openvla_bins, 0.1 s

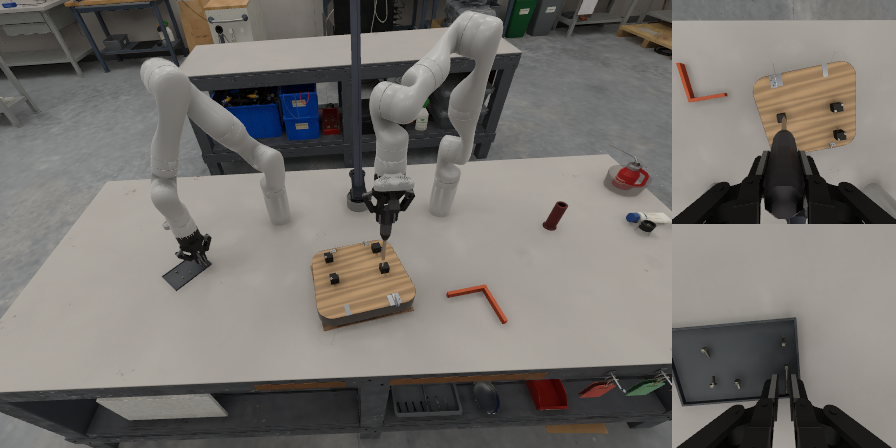R -491 121 1174, 5 70 71, 70 -53 48, 12. L 137 -24 874, 5 72 69, -100 5 2, 30. Camera 929, -5 -71 -71

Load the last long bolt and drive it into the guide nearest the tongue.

128 129 129 128 128 128 34 128 128 129 128 128 128 59
